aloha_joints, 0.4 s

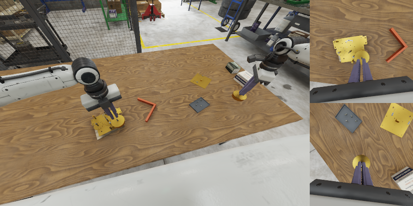R joints 77 76 -84 70 -91 82 -60, 435 -590 116, 0 0 -100, 81 -59 0, 3. L joints 84 35 -93 105 84 -85 -91, 431 127 117, 0 0 -100, 32 -95 0, 9. Torso joints 370. Base. Head -12 54. Camera 142 -15 569, 58 -12 -81, -21 -98 0
[1.464, 0.609, -1.628, 1.833, 1.458, -1.483, -1.586, 0.07, 1.337, 1.327, -1.465, 1.221, -1.583, 1.439, -1.052, 0.03, 0.370, 0.000, 0.000, 0.000, -0.208, 0.941]

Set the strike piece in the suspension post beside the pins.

[1.464, 0.660, -1.626, 1.869, 1.458, -1.484, -1.567, 0.07, 1.418, 1.271, -1.552, 1.194, -1.567, 1.436, -1.055, 0.00, 0.369, 0.000, 0.000, 0.051, -0.208, 0.942]
